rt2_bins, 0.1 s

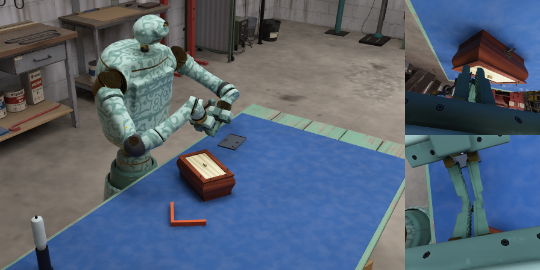R 446 16 162, 0 60 -80, 100 0 0, 6. L 448 35 146, 0 -72 -70, 100 0 0, 11. Base. Camera 1428 -1550 1087, -48 75 -45, 83 55 2

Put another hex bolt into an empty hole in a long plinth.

0 128 128 128 128 128 128 254 128 129 129 128 128 128 217 128 128 128
